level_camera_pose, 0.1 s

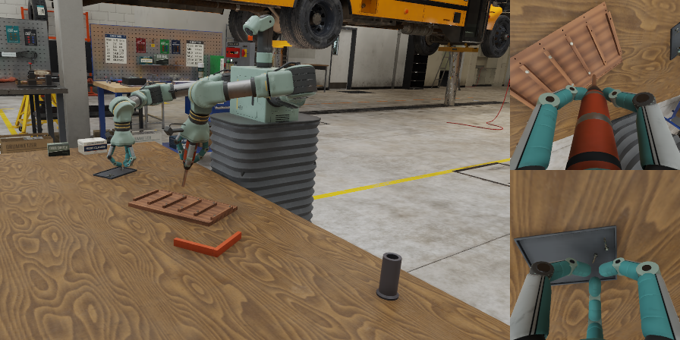R -518 478 1717, 0 100 0, 89 0 46, 14, tips 0 -15 132, 13 8 132, -13 7 132. L -198 344 1341, -24 92 32, -86 -35 38, 25, tips 0 21 145, 18 -10 145, -18 -11 145. Base. Camera 502, 1 27 96, 100 -4 0
R370619679500600500589500546014t500500500i500500500m500500500 L451586585476592532414465538025t500500500i500500500m500500500 B500500500

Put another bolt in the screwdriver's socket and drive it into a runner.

R370621679500600500595500531014i499500500m501500500 L451586585476592532414465538010t500474484i464520470m538516469
